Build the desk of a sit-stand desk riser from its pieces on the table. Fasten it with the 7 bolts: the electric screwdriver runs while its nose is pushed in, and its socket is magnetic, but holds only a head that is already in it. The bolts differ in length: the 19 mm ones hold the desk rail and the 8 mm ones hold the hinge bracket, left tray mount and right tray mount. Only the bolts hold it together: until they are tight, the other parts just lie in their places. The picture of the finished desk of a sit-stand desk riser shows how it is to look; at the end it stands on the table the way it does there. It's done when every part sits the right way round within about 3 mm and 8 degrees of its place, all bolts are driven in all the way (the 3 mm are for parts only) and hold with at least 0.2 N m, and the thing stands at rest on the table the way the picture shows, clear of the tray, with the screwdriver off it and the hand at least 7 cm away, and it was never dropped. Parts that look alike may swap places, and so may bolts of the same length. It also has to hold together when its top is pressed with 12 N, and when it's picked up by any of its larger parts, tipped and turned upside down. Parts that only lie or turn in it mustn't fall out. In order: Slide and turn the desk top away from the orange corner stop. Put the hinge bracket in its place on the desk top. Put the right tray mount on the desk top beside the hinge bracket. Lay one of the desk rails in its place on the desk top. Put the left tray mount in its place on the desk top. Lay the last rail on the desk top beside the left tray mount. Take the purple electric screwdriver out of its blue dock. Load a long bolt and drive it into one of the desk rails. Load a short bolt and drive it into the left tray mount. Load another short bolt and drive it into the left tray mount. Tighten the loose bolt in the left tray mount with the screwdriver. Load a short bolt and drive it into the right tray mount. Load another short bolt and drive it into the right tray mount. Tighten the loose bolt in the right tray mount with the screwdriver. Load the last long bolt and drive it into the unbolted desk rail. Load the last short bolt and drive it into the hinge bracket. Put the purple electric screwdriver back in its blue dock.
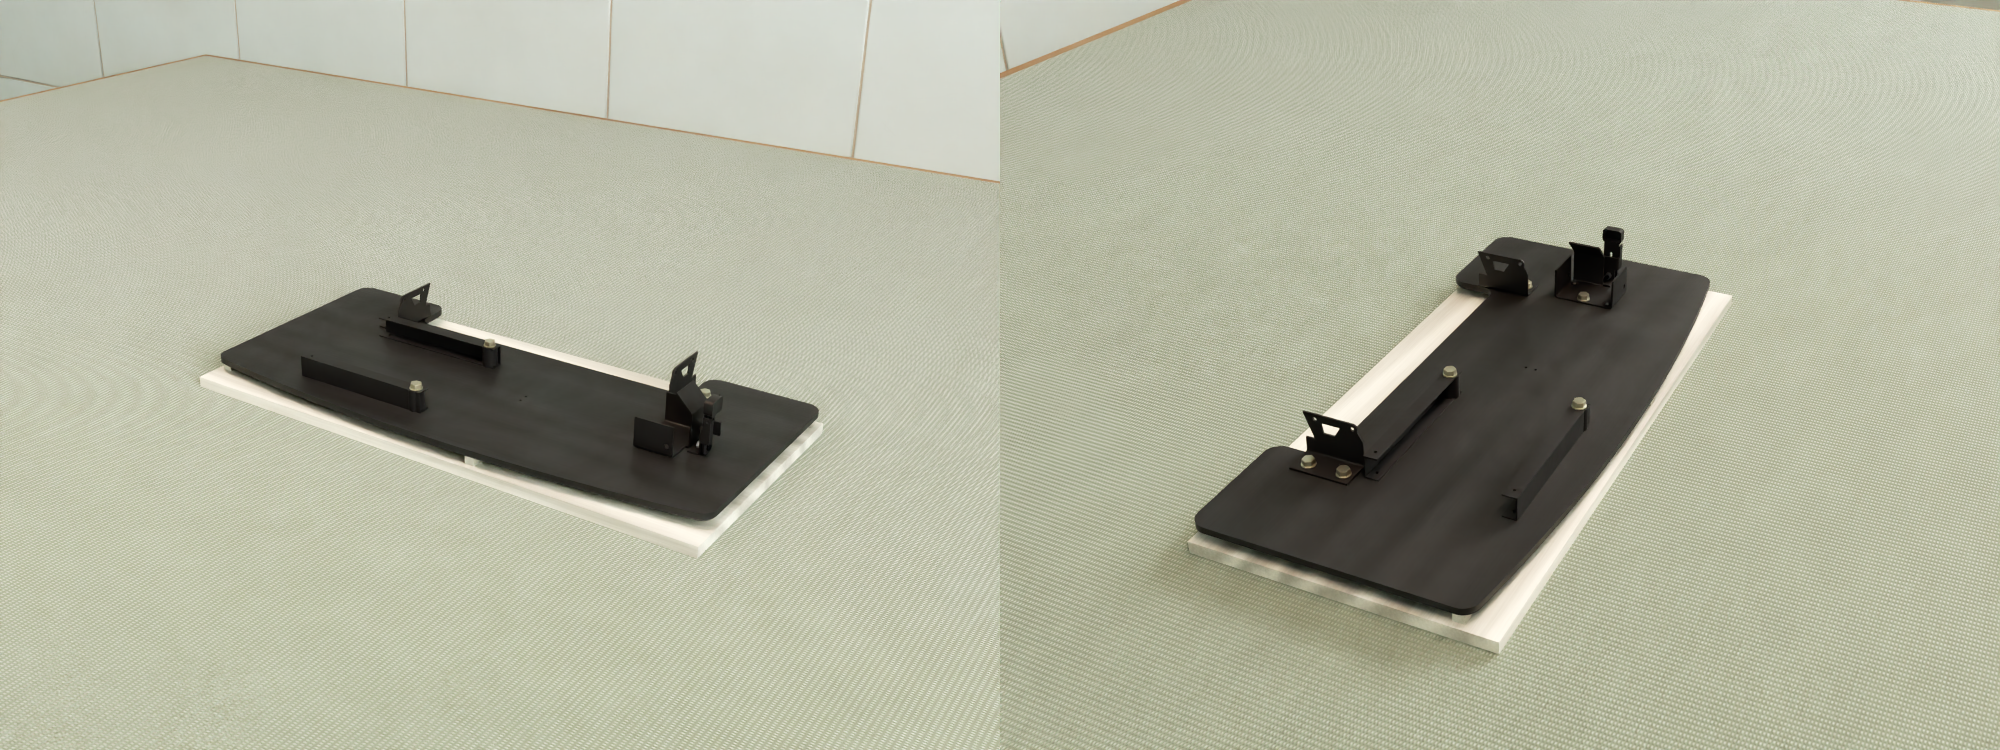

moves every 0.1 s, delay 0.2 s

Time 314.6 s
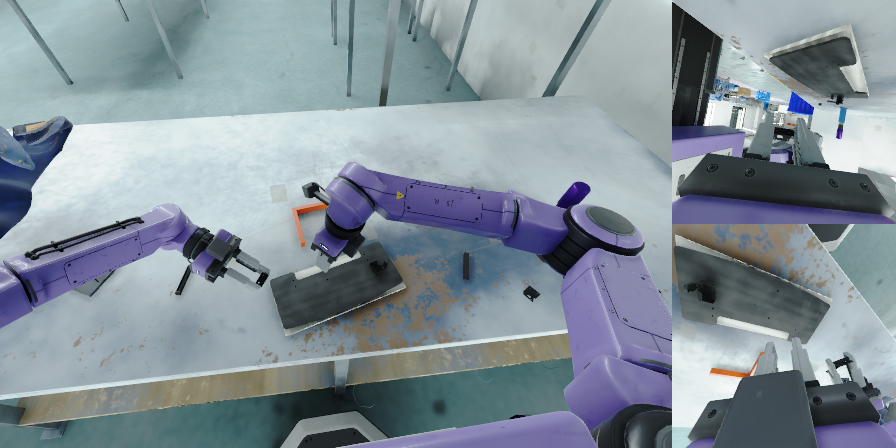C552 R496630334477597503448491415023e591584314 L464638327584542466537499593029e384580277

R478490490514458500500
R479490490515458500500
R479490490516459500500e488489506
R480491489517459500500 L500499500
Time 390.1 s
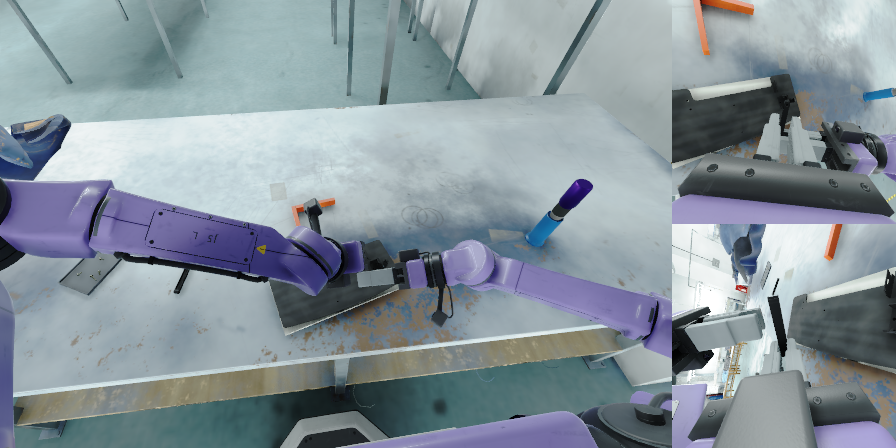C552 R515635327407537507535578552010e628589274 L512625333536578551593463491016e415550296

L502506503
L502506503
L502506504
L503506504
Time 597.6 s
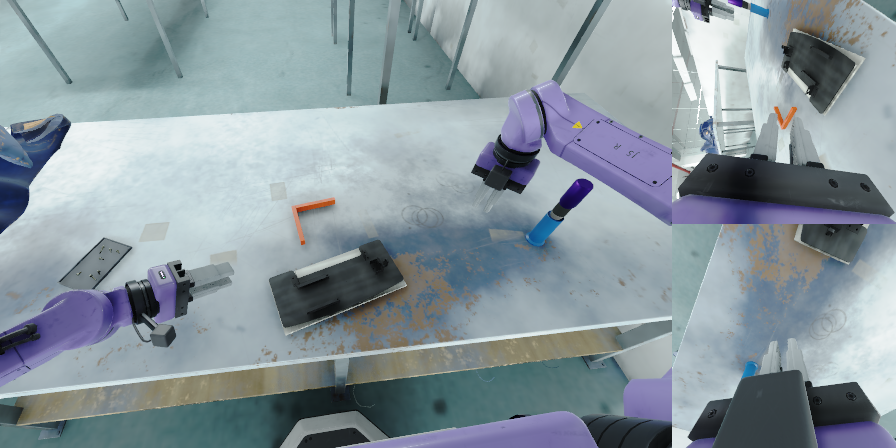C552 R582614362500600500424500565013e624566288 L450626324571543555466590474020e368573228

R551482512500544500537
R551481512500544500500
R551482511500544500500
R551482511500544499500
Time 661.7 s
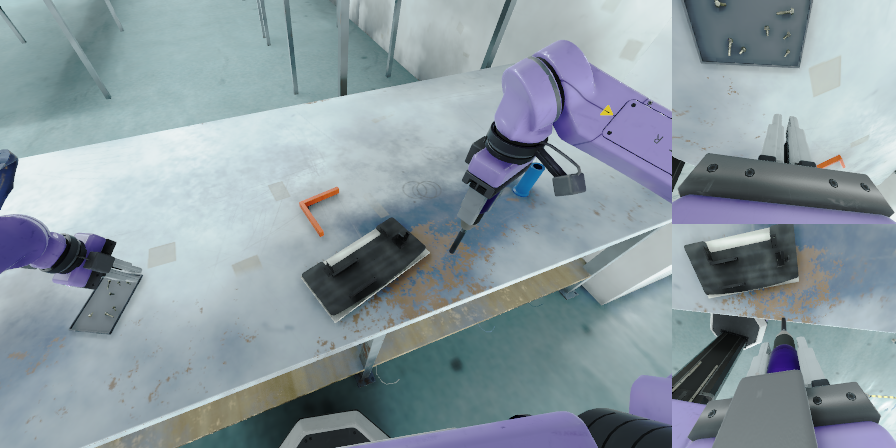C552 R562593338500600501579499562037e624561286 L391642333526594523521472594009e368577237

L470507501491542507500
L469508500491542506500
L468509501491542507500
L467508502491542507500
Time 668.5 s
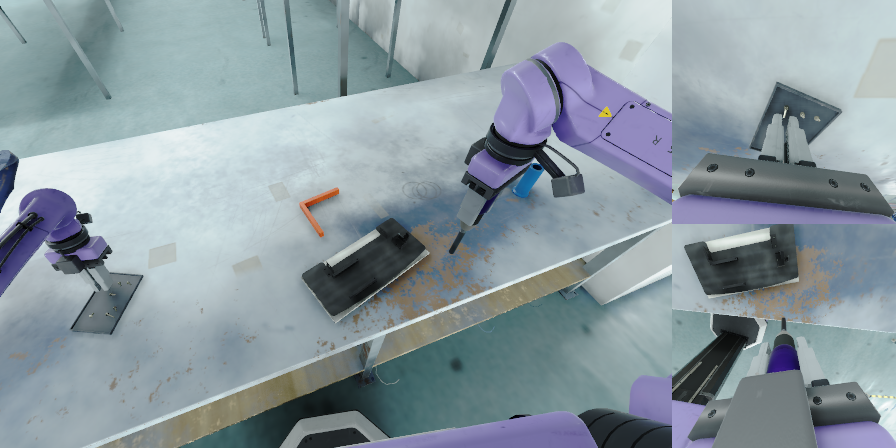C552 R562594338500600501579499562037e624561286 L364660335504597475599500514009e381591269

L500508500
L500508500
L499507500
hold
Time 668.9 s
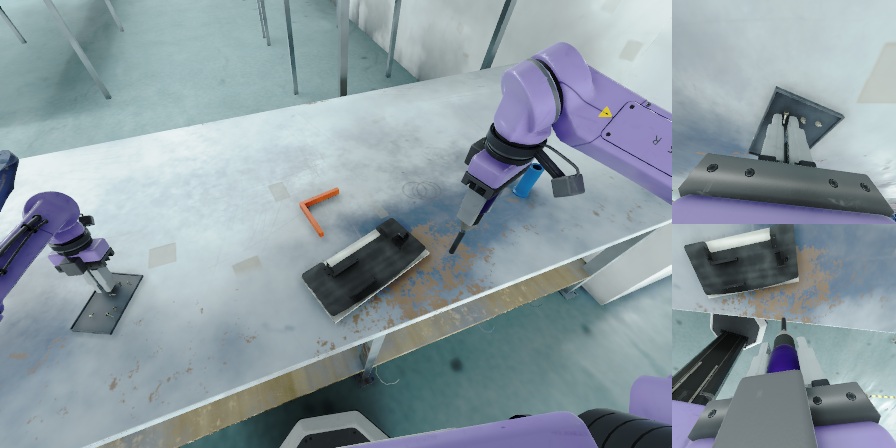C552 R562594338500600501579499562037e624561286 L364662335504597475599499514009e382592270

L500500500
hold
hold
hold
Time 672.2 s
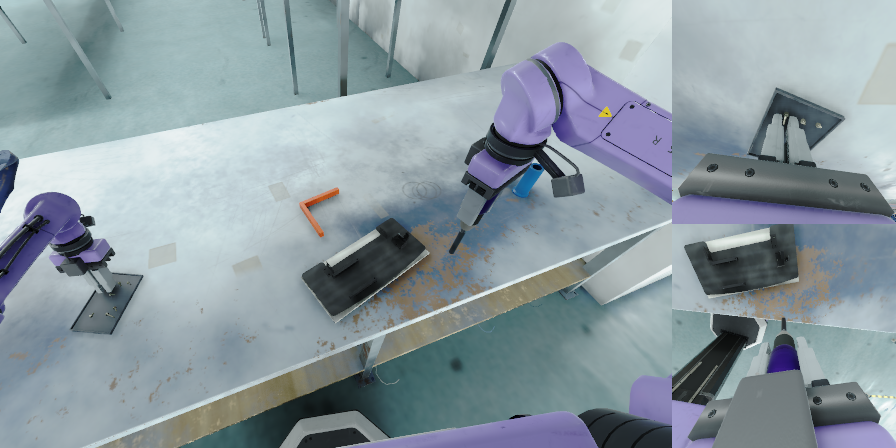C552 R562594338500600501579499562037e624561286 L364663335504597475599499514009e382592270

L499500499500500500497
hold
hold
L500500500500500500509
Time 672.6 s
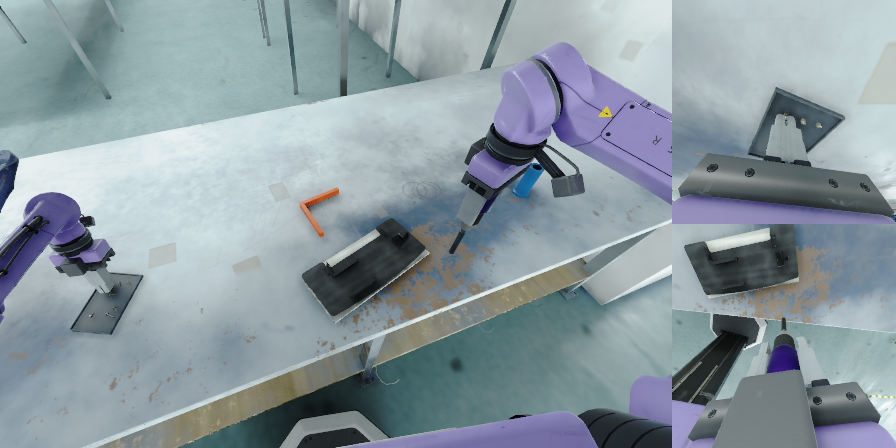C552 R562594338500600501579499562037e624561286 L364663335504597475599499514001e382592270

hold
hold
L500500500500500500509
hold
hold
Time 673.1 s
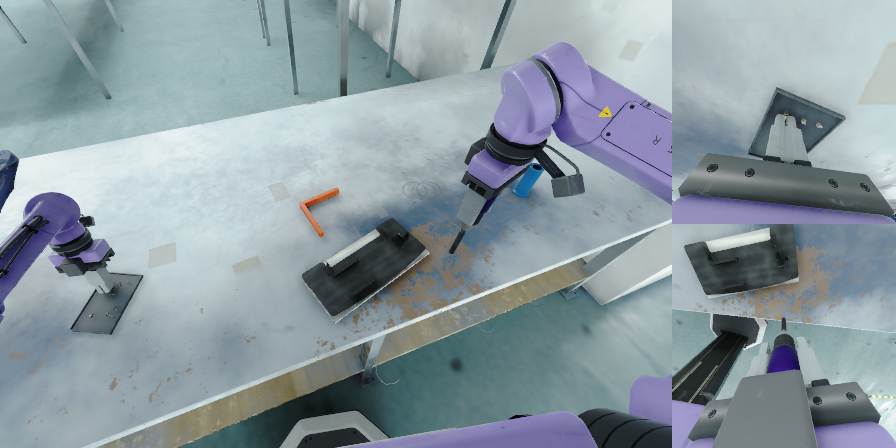C552 R562594338500600501579499562037e624561286 L363663335504597475599499514002e382592270

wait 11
L500499500500500500508
L500493500
L501487500
L501482499
L501482499
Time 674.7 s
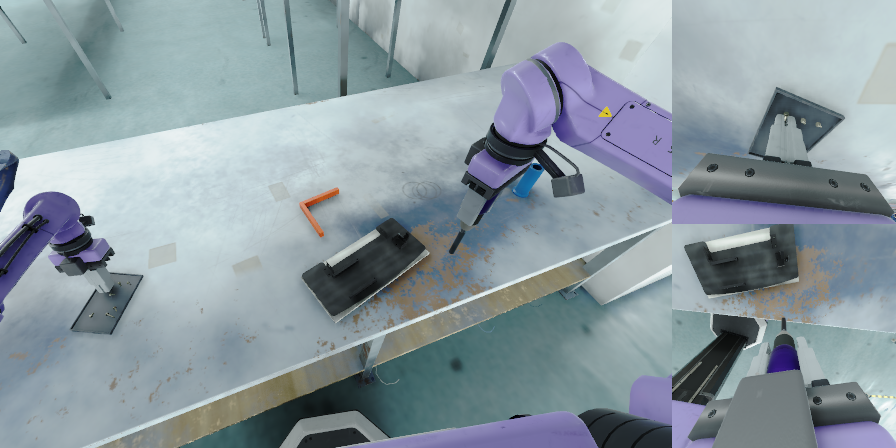C552 R562594338500600501579499562037e624561286 L364662335504597475599499514002e382592270

L501487499
hold
L500497499
hold
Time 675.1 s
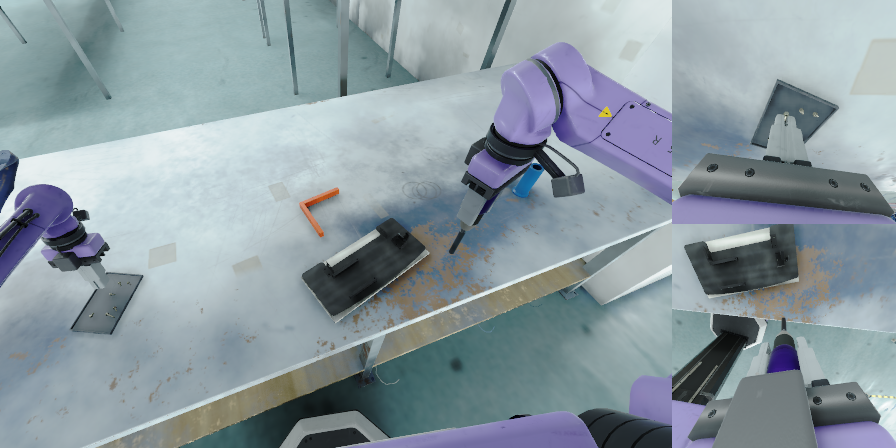C552 R562594338500600501579499562037e624561286 L364657335504597475599499515002e381590269

L500499500
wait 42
R499498501501499500500
R497497509505496499500
R493495520511492498500
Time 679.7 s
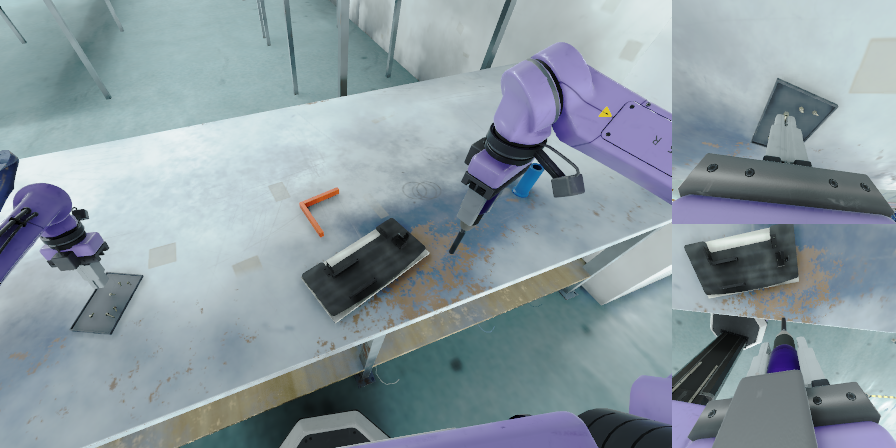C552 R562594338500600501579499562037e624561286 L364657335504597475599499514002e381590268

R488491536518485496500
R483488549525480494500
R479484559530476493500
R476482563533473493500
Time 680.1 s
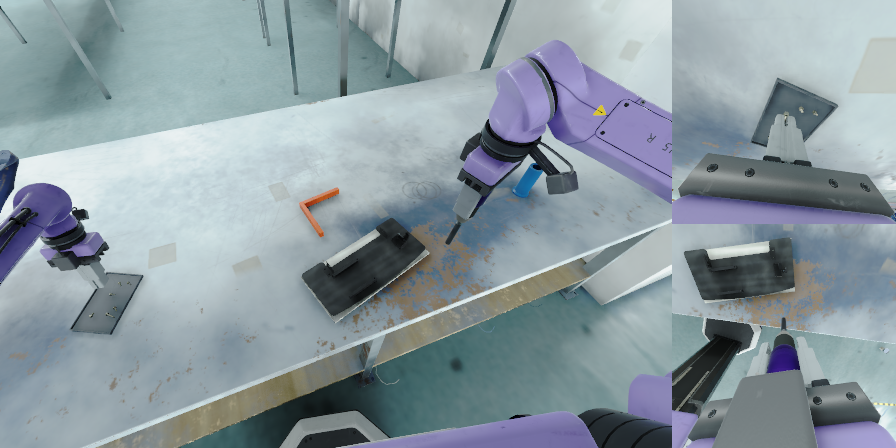C552 R560593343501600510574492567037e623560288 L364657335504597475599499514002e380590269

R474481562534472492500
R471480559535471491500
R468480553535472490500
R465479548534471490500
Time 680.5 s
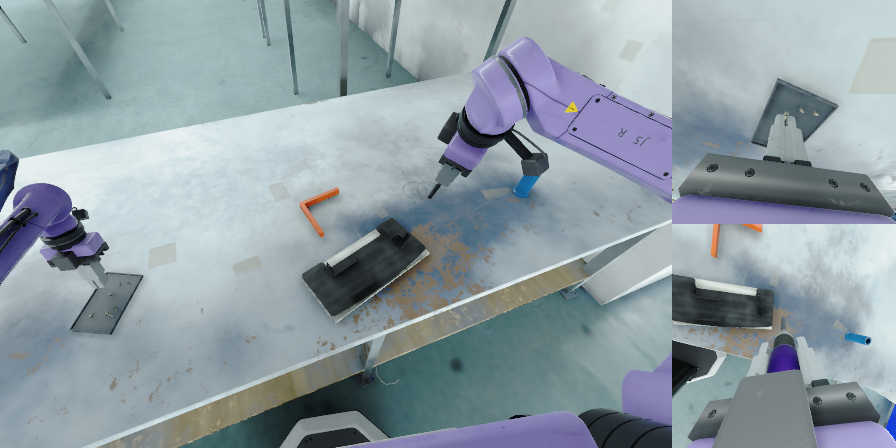C552 R553588361502591541552464577037e619559293 L364657335504597475599499514002e381590268

R462479541534471489500
R459479536534471488500 L500498500
R456479530534472487500 L501490499500498500500
R453480525534472486500 L503482499499496499500
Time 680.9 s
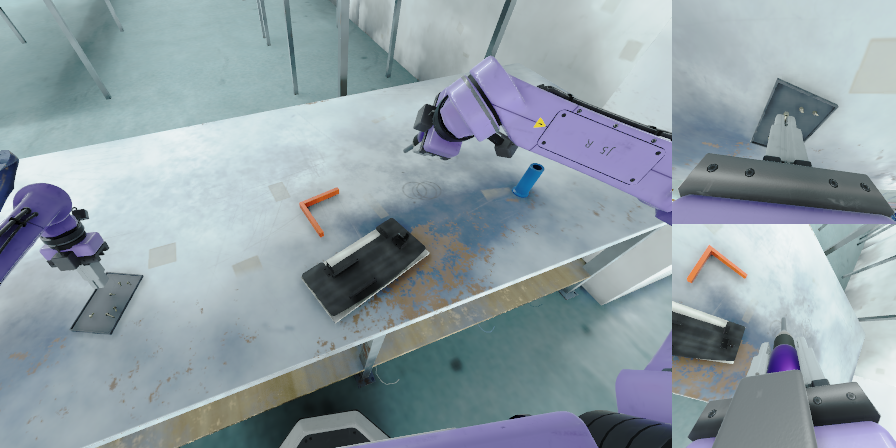C552 R543582377494571570524433570037e617560296 L364657335504597475599499514002e381590268

R451481518533472485500 L510480498497486498500
R449483512533472485500 L520484497494475496500
R447484505533472484500 L529490495491466495500e502498504
R446484500533473484500 L534494495489461494500
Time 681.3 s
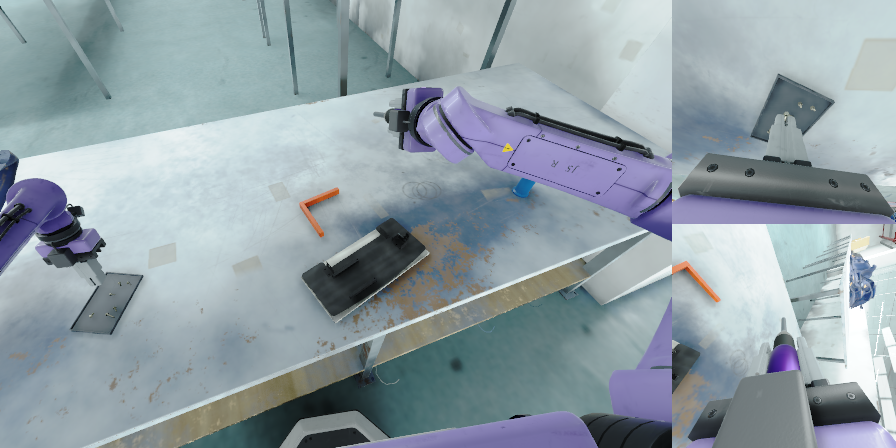C552 R529577385478544587495410544037e614563299 L365653335506597475598499519002e380588268

R444485494533473483500 L537497495489459494500
R442486488533474483500 L538499495489457494500
R442489482533474483500 L538499495489457494500
R443492476533474483500 L539499496489457493500e493501487
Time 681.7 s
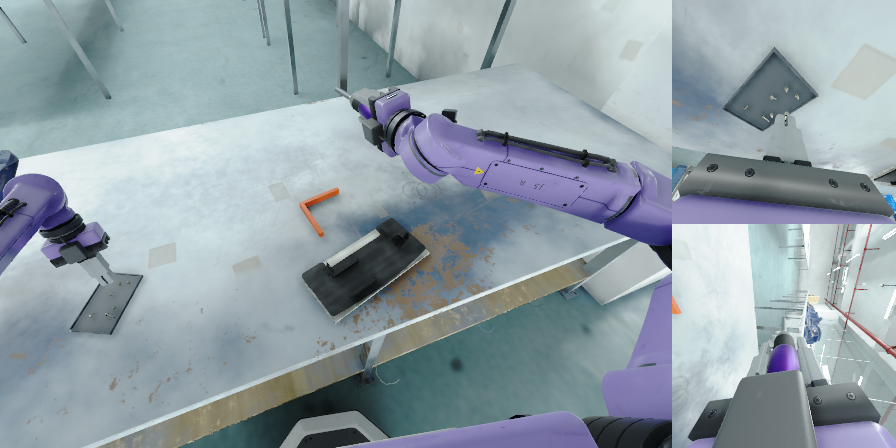C552 R515573387461522589474404511037e611566302 L373650334519594471587498550002e380587269

R445492472534474483500 L539498497489457493500
R446493468534474483500 L539498498488457493500
R448494463534475483500 L538498498488457493500
R452496461532476483500 L535499498488459494500
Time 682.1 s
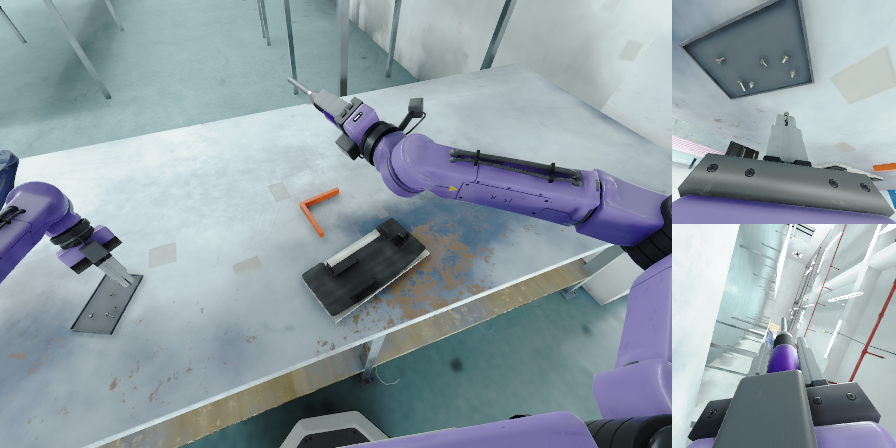C552 R497570382439501579459414469036e607570306 L384650333538589474555501583002e378587265

R466498469524483488500 L526499499491469495500
R481498481514490493500 L515499499
hold
hold
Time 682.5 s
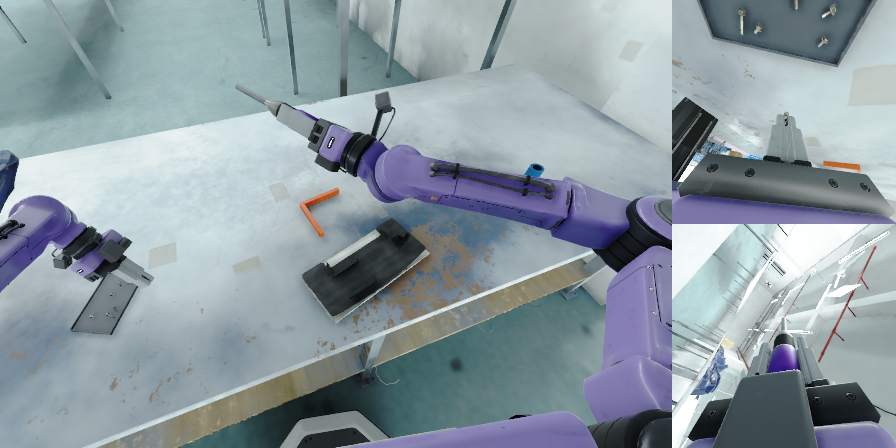C552 R480569370418489556460442429037e603575309 L396650333554583485510511599002e375586259

hold
hold
hold
R500499499
hold
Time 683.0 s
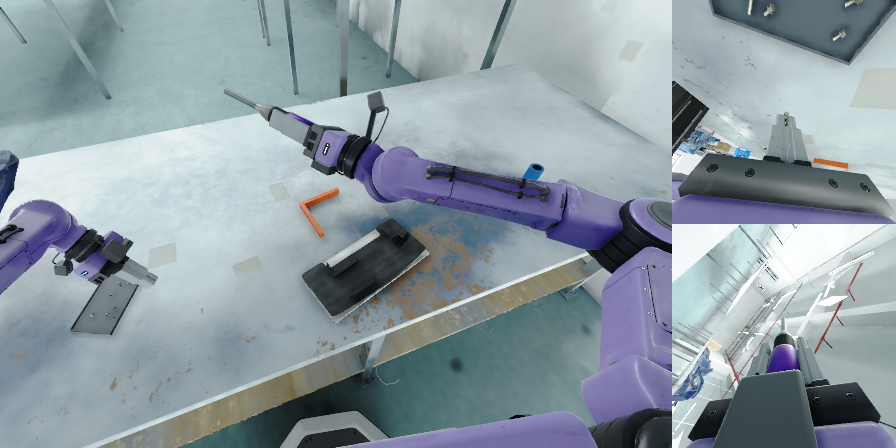C552 R479569368416488553461447425037e602576309 L398650333556582487503513599002e374586258

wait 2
R495499494504497498500 L504500499499496500500
R482499481513490493500 L515500498494484498500e496502489
R470500467523483488500 L525500497489473497500
R464502456530479485500 L533499497484465496500
R464503451532477484500 L535498498481462495500
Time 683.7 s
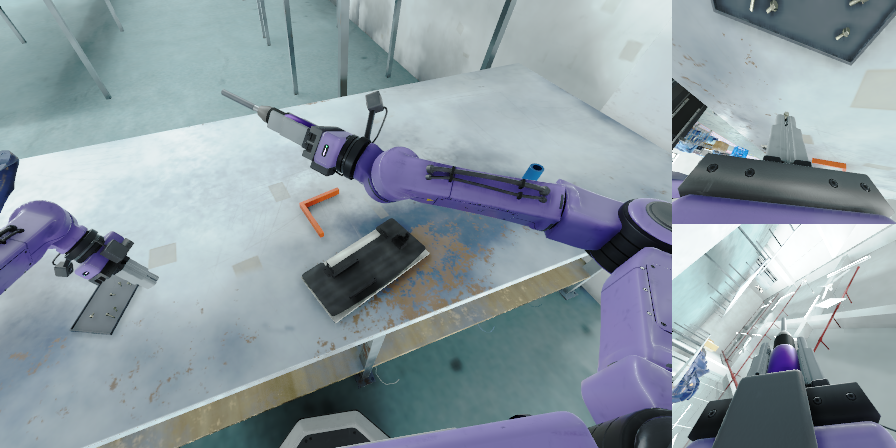C552 R477569366414488550462450422037e602576310 L399650332557581489499515599002e374586257

R467504450533476484500 L537499498479461494500
R471505450533475484500 L537499497477462494500
R475507451534475484500 L538499496475464494500
R478509451534474484500 L538498496473465493500
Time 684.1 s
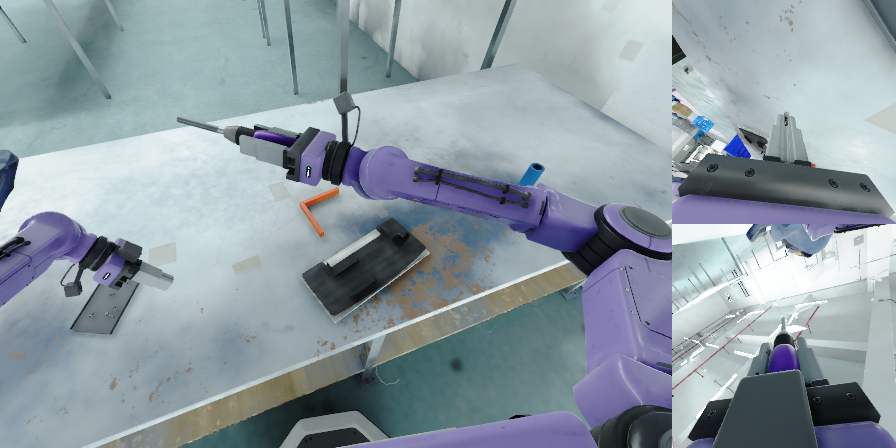C552 R466570353403492524477484404037e597581312 L409650332563577498463533587002e372584252

R481510452533474484500 L538498496472467493500
R485511453533474484500 L538498496470469492500e501503501
R489512457533474484500 L538499496468470492500
R494514461532474484500 L538499495467472491500
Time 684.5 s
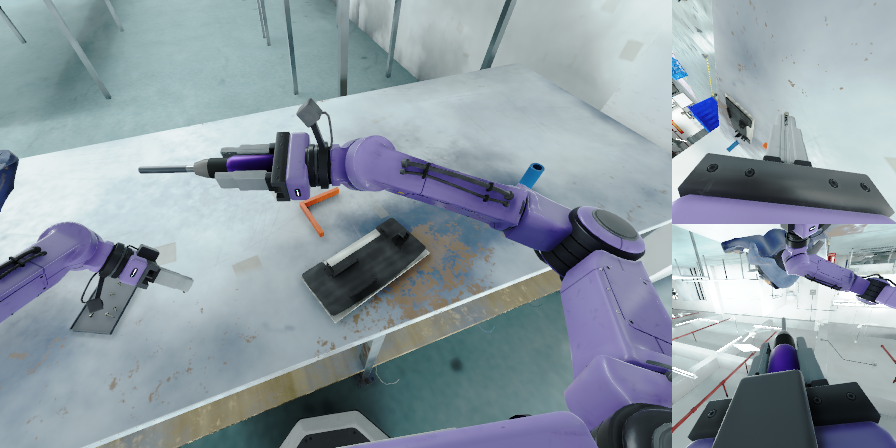C552 R459573338400506496505522402037e591585314 L421650330568573502438556555002e371583250

R498515465532473483500e479482510 L538499494466474490500
R503516471531473483500 L538498493465475489500
R507516474531473483500 L537498493464477487500
R511516479531473483500 L537497493463479486500
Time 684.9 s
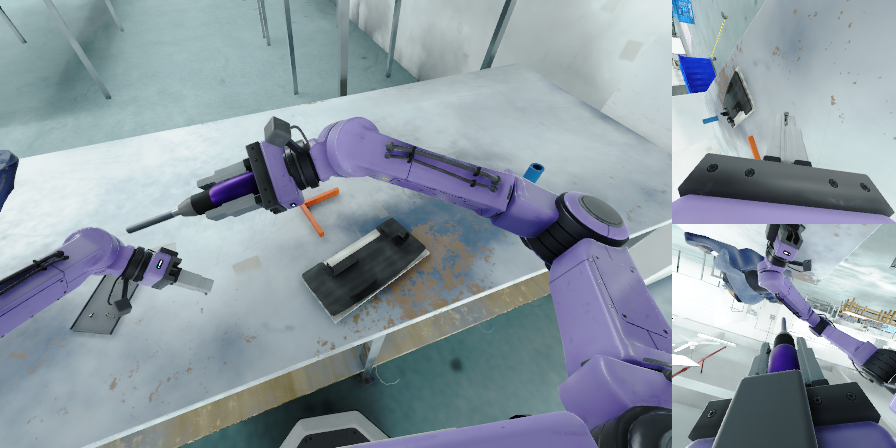C552 R456577326407528475537550421036e585580317 L433649329574567500434574512002e372585252

R515516482530473483500e480475506 L536497494463480485500
R518517487530472482500 L535496495463481484500e507511511
R521518492529472482500 L535496496463482484500
R523519498529472481500 L535495496463482484500
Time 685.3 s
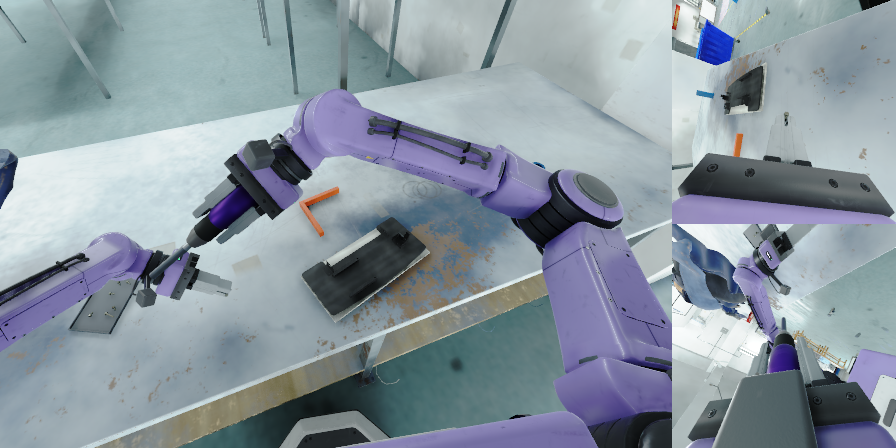C552 R459581319425555464566561456037e578572320 L444648327584554495447578466002e374586256

R525519503528472481500 L534495496463483483500
R526518508528471480500 L534496496463483483500
R528517513527471479500e480475499 L534496497463482483500e506515501
R528517518527471479500 L534496497463482483500
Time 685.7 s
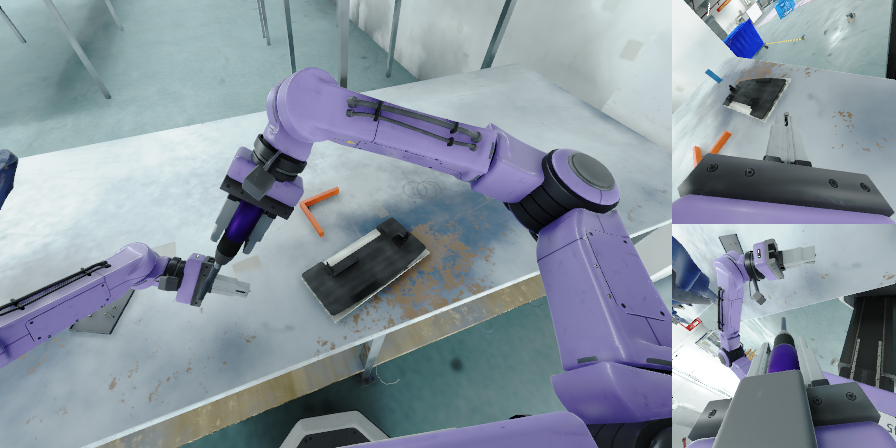C552 R465587317449579466585553497037e573564320 L455647325593537494470564429002e376590258

R528518521527471479500 L534496498463482483500
R527518521526473479500 L533496498465483484500
R525520520523476481500e488489498 L534496499468485486500
R520522517518481484500 L533495500475488489500
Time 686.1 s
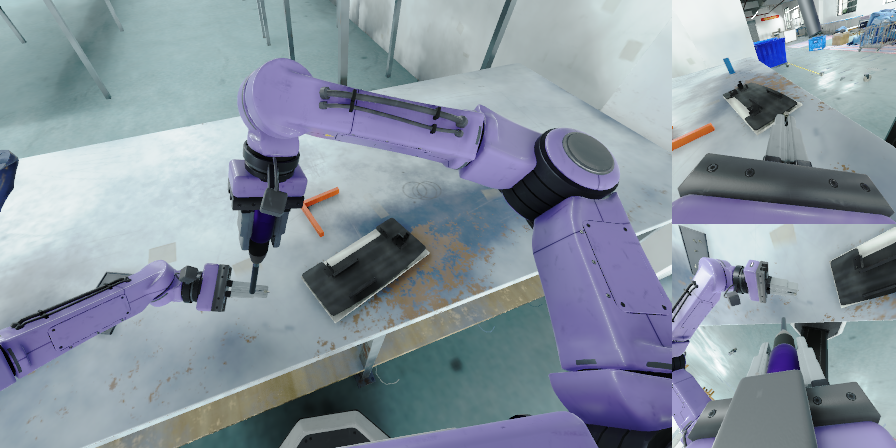C552 R473593322478595480588528537037e567557320 L466646324598518502496533406002e378595259

R514523511512487490500 L530495501484492493500
R508520505 L525495502492496496500
R503514501 L516497501
hold
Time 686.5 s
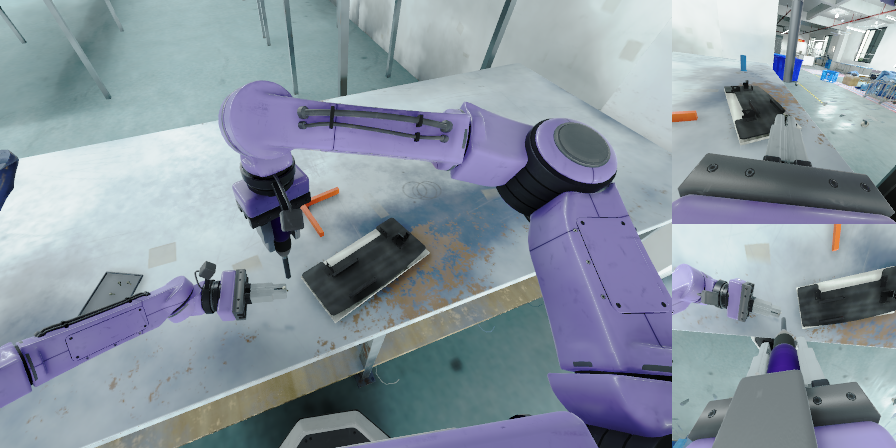C552 R480599328498600499580502560037e564555320 L476645324599506512512503401002e379598260

L503499500
hold
R500499500
hold
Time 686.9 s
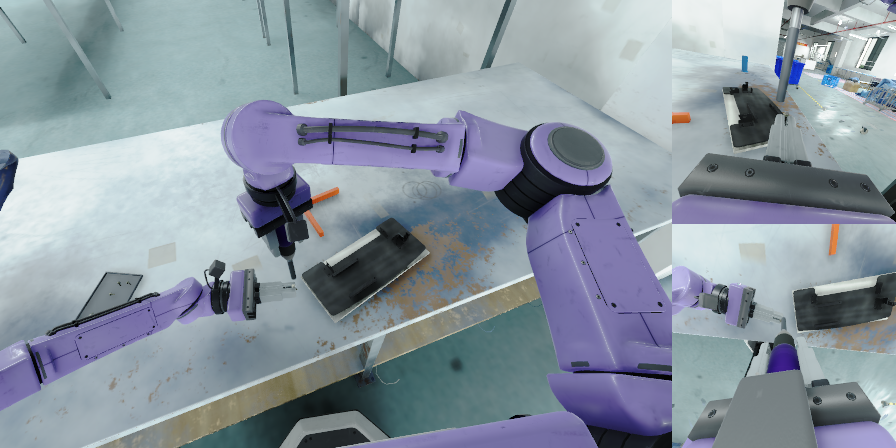C552 R480603328500600501578500562037e564556320 L480644325599505513513500401002e380599261

hold
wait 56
R500500498
R500503493
R500506489e501505501
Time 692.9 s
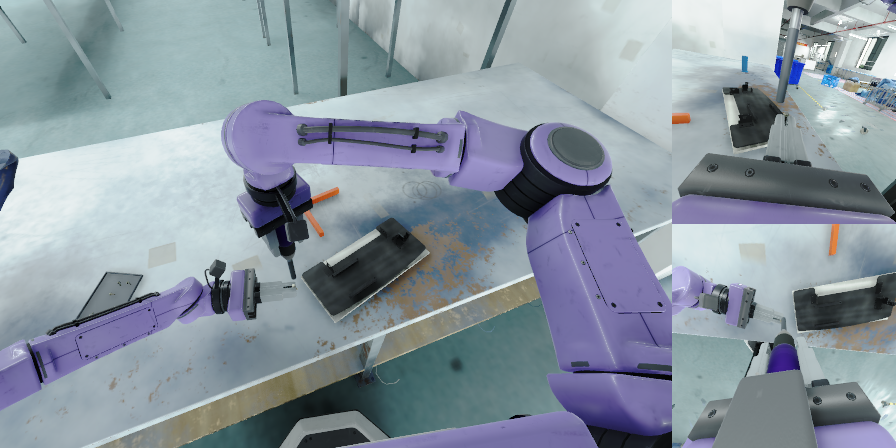C552 R480603328500600501578500562037e564556320 L480644325599505513513500401002e380599261

R501506490
R501505494
R500505497
R500505499
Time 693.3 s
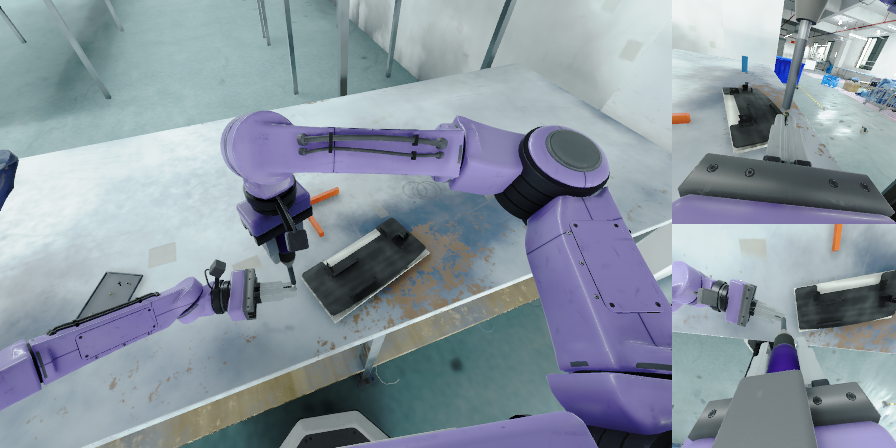C552 R480605326500600501578500562037e564557320 L480644325599505513513500401002e380599261

R500507500
R500508500
R501509500
R501509500 L501498500500500501500
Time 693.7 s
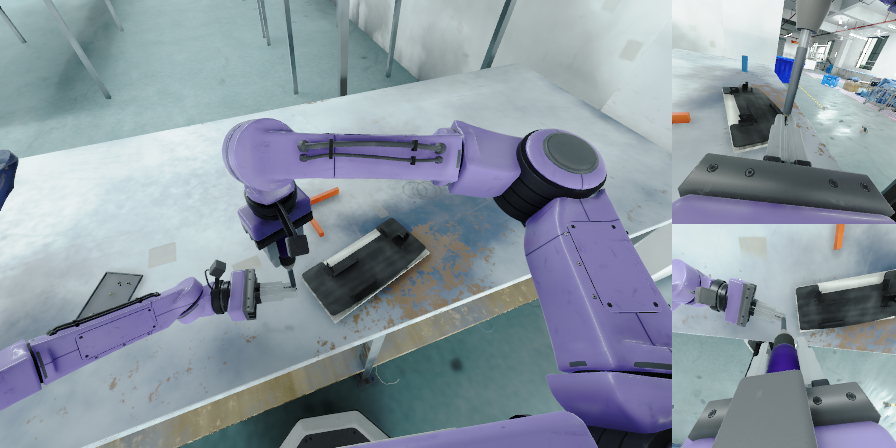C552 R480607325499600501578500562037e564558320 L480644325599506513513500401002e380599261

L500497500500500504500
L499497500499500507500
L499496499499500510500
L498497499498500511500
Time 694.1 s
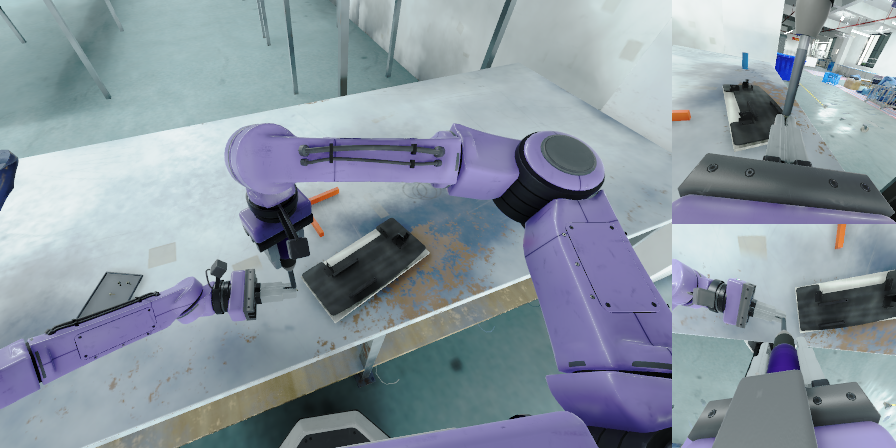C552 R480608325499600501578500562037e564559320 L480645325599509513513500401002e380598261

L498497499499500512500
R500504500 L498497499499500512500
L498497500499500513500
L498497500498500512500e497482504
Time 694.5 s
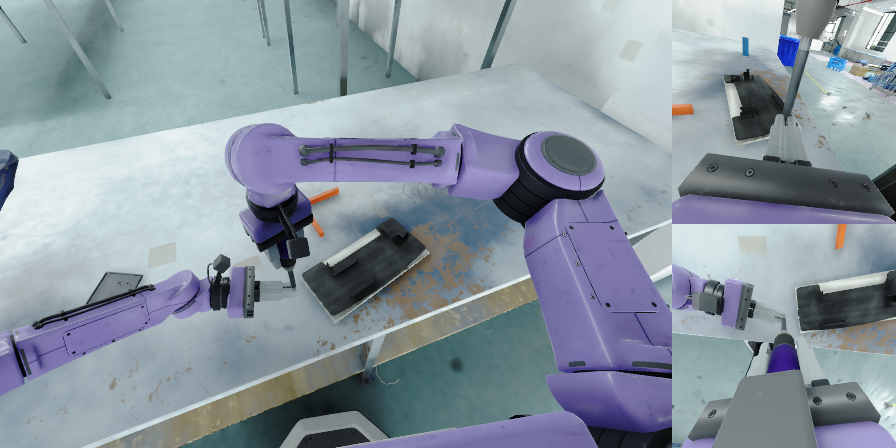C552 R480608325499600501578500562037e564559321 L480644325597521513513500401002e378593262

R498503500 L499497501498500512500
L499498500498500513500
L499497500499500512500
R498502499 L500498500498500512500
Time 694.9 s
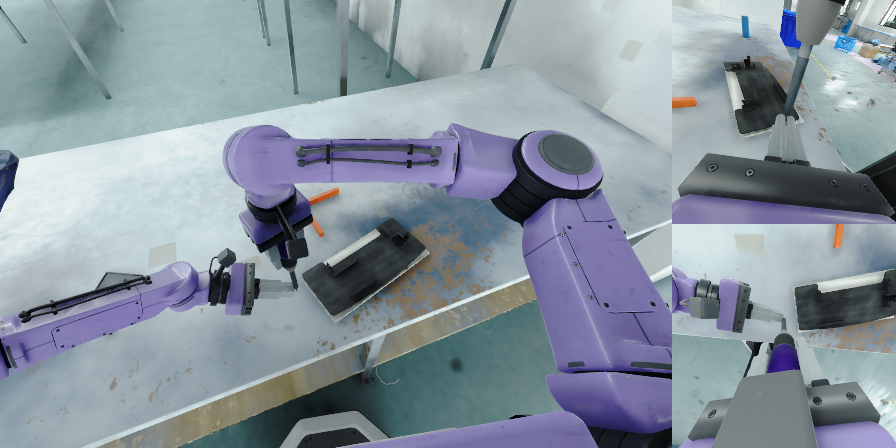C552 R481609325502600501578498562037e563559321 L479644325593535513513500401001e377587263

R500499500500500500500 L501500500500500499500
L501500500501500495497
L500501499501500494500
hold
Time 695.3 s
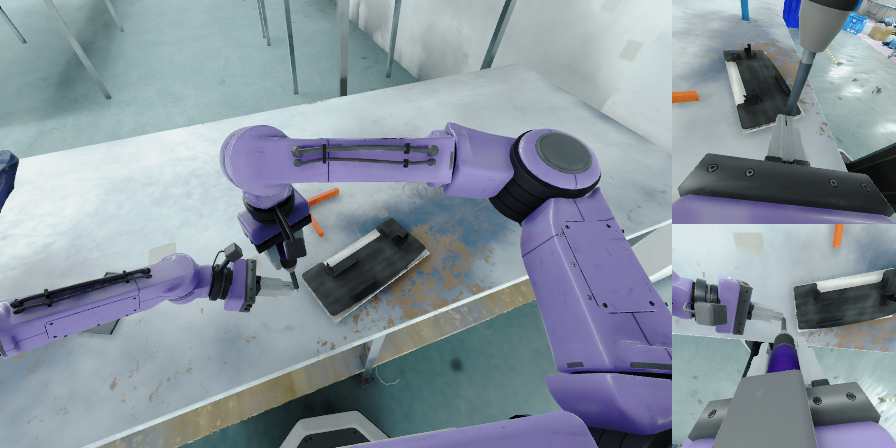C552 R480609325503600501578497562037e562558320 L478644325589545512513500401000e377581266

hold
L501499499
hold
hold
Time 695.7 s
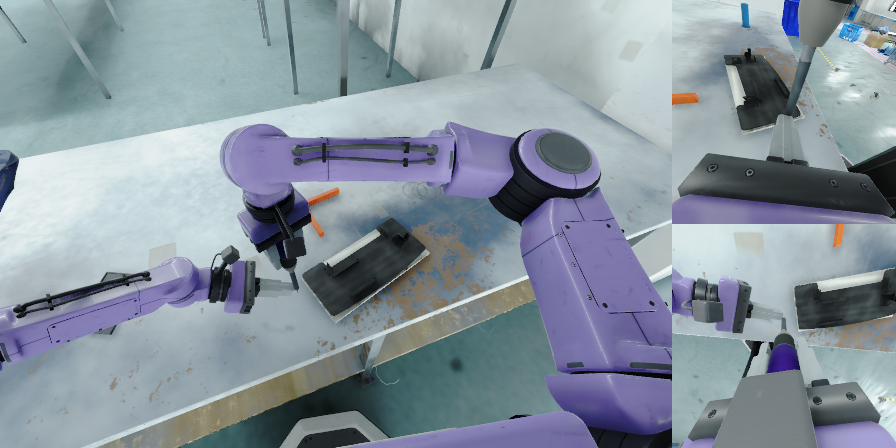C552 R480609325503600500578498562037e562558320 L478645325591540512513500401000e377584264

hold
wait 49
R500498500
R500494500501500502500
R500488499
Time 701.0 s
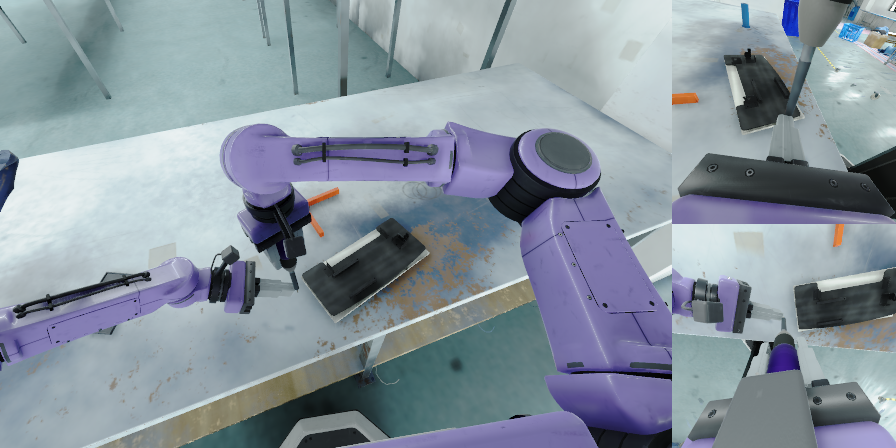C552 R480609325503600500578498562037e562558320 L478645325591540513514500401000e377584264

R501483499501500503500
R502479499501500502500
R502480499501500502500e505492498
R502482499
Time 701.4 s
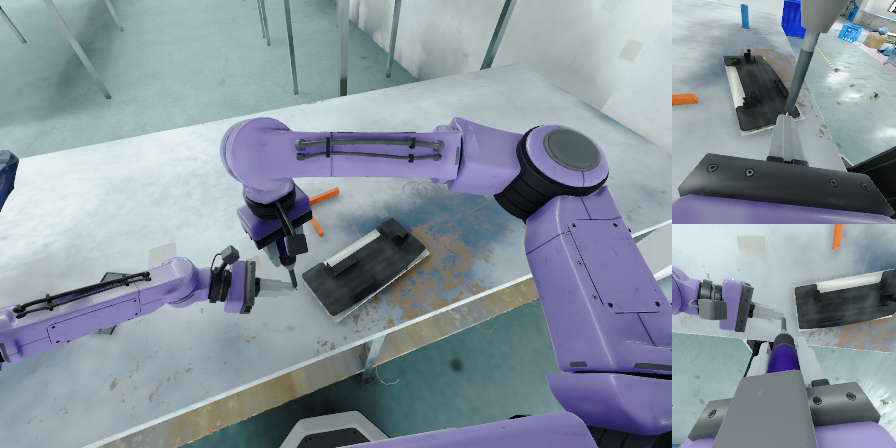C552 R481606325501600501578499562037e563557320 L479644325591540512513500401000e377584264

R501488500
L500500500
hold
hold
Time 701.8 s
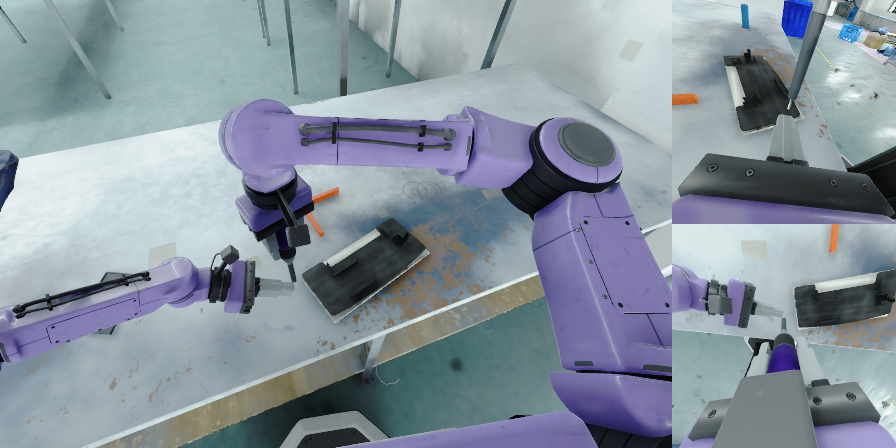C552 R481601325499600502578499562037e565554320 L479644325591540512513500401000e377584264

hold
hold
hold
hold
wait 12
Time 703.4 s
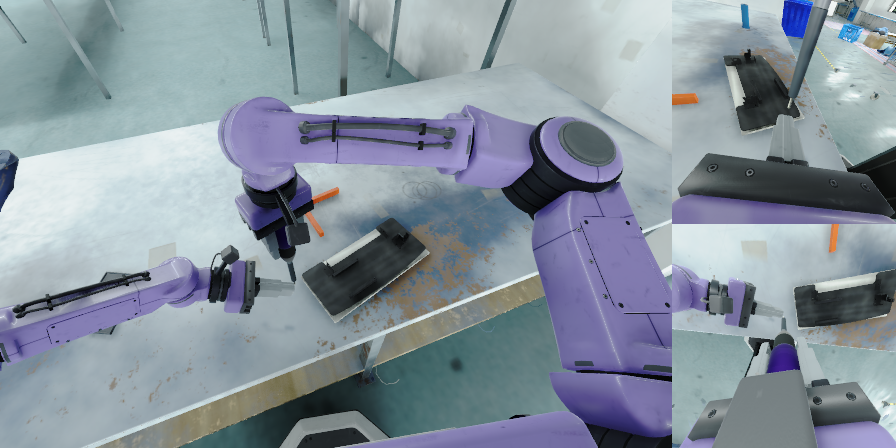C552 R481600325499600502578499562037e565554319 L479644325591540512513500401000e377584264

hold
hold
hold
hold
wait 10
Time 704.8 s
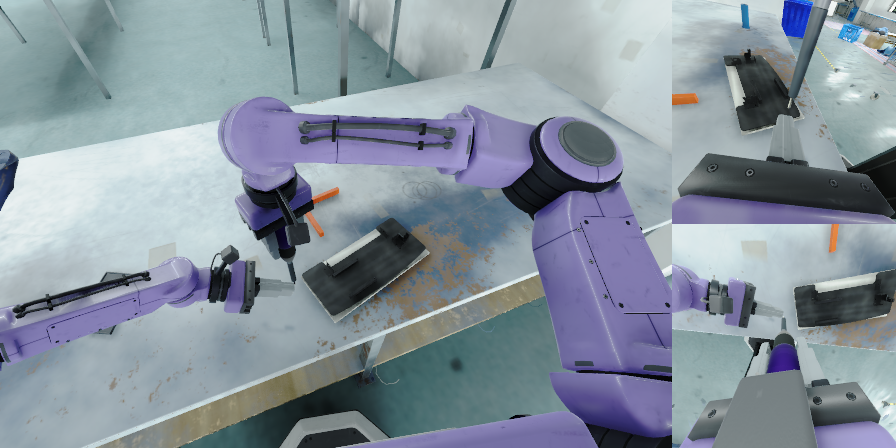C552 R481600325499600502578499562037e565554319 L479644325591540512513500401000e377584264

hold
hold
hold
hold
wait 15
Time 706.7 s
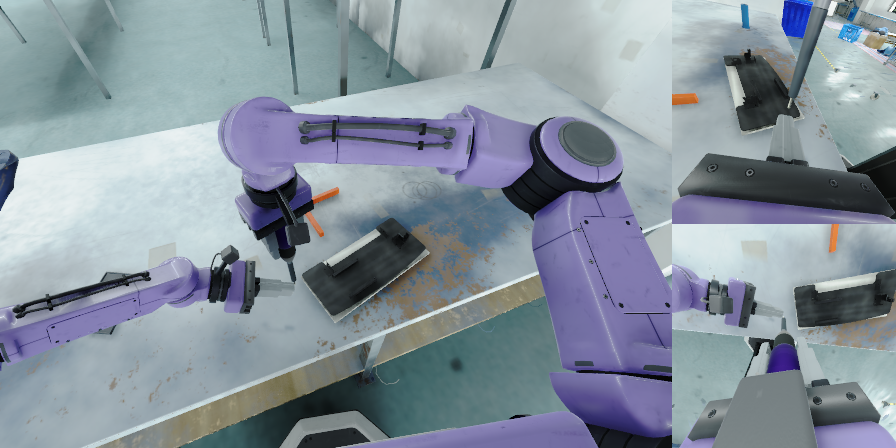C552 R481600325499600502578499562037e565554319 L479644325591540512513500401000e377584264

hold
hold
hold
hold
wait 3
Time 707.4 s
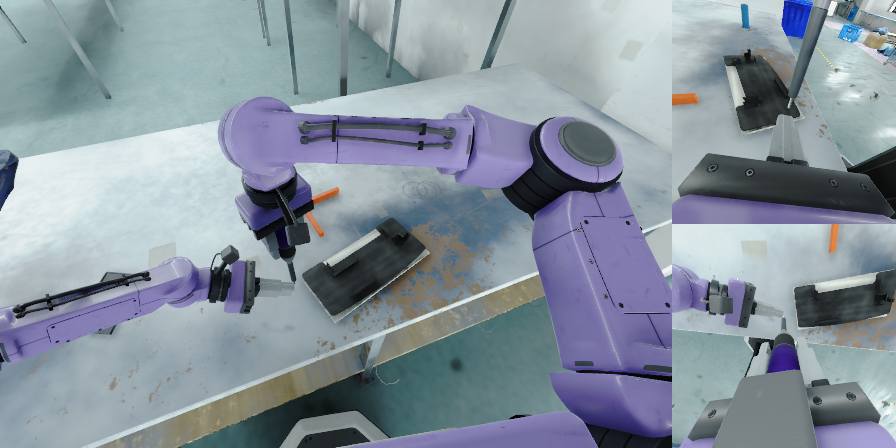C552 R481600325499600502578499562037e565554319 L479644325591540512513500401000e377584264

hold
L500500500500500500514
L494499499
L486497497500500500497
L473497496502502502500
L462497495504506504500
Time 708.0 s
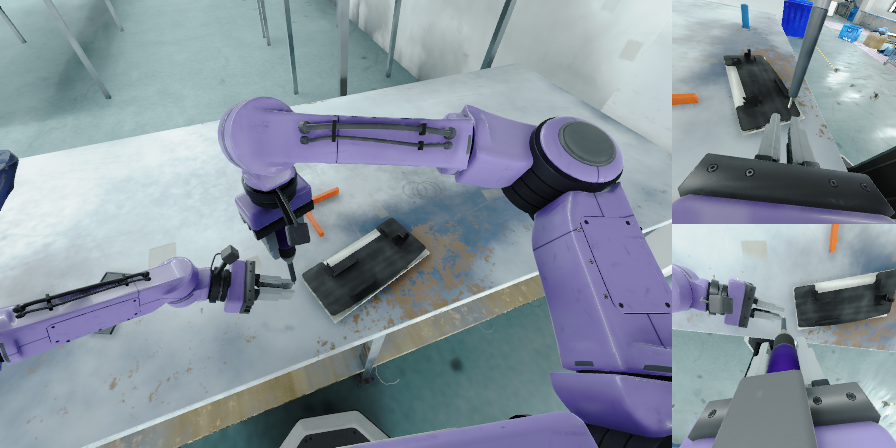C552 R481600325499600502578499562037e565554319 L478644325591540512513500401014e377584264

L451500495507513509500
L442503495511519513500
R503495501 L436506495513524517500e494487489
R507489502 L431507495515526519500
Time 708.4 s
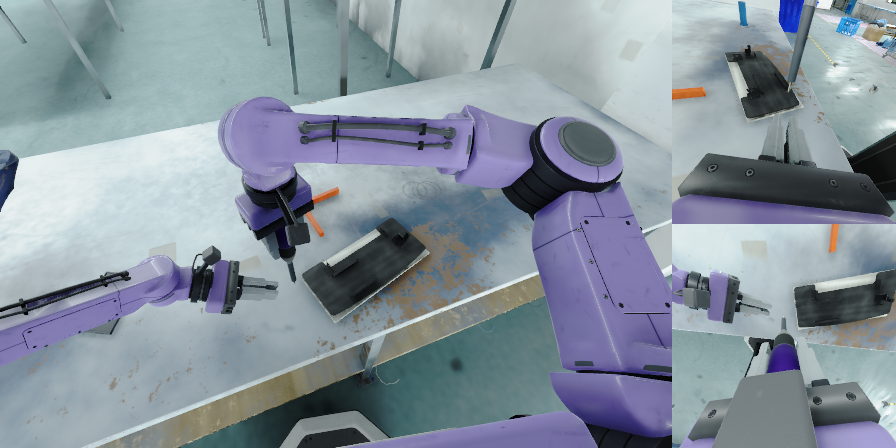C552 R481600325499600502578499562037e565554320 L468644324590543510509504400009e374581259

R519491506 L429507496515527520500
R534498511e533505498 L427507495516528520500
R548507516 L427507496516528520500
R557513520 L428506497516528520500
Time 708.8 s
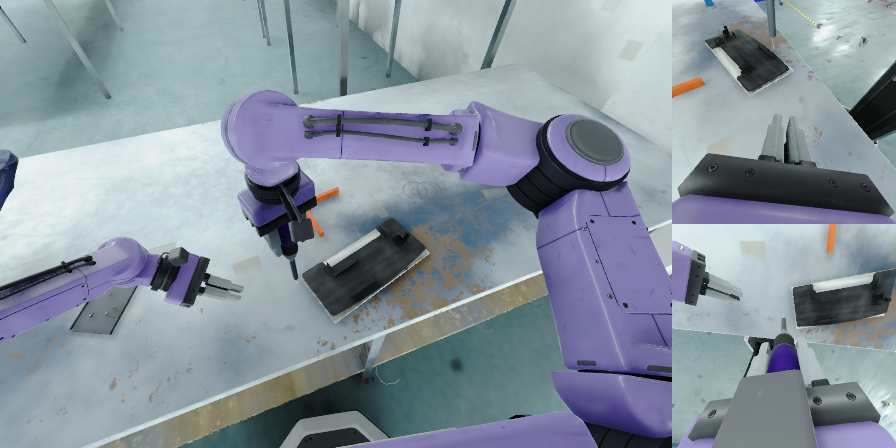C552 R483598326499600502578499562037e567553319 L448645322581558495481518404009e372577256

R561515521e555518490 L429505499515528521500
R562516521 L429505499515528521500e498495494
R561515521 L428505499515528521500
R560516521 L427505499516527520500
